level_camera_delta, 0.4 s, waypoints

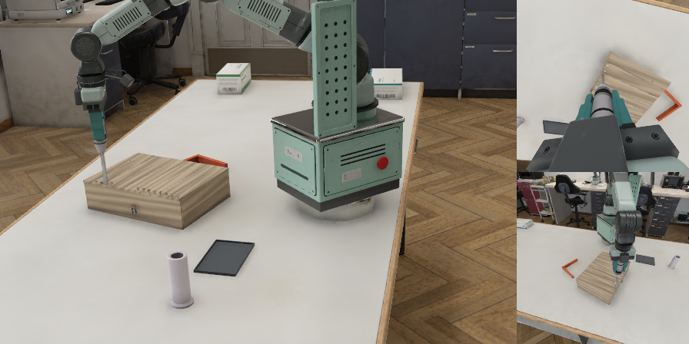R -426 548 1703, 0 100 1, -10 -1 99, 32. Camera 772, -2 37 93, 100 5 0

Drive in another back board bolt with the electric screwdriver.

R501498500500500500468
